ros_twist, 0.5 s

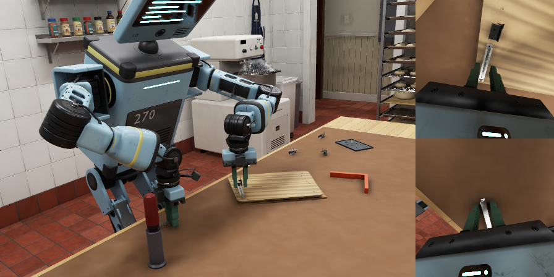R 373 -200 774, -1 0 -100, 95 -32 -1, 25. L 430 74 811, 1 0 -100, 72 70 1, 23. Base. Camera 1190 -922 1352, -64 71 -29, 75 65 -6

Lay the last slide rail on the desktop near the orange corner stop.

right_twist: {linear: {x: 0.000, y: -0.001, z: 0.000}, angular: {x: 0.00, y: 0.00, z: -0.01}}
right_gripper: {position: 0.000}
left_twist: {linear: {x: 0.000, y: 0.000, z: 0.000}, angular: {x: 0.00, y: 0.00, z: 0.00}}
left_gripper: {position: 0.023}
cmd_vel: {linear: {x: 0.000, y: 0.000}, angular: {z: 0.000}}
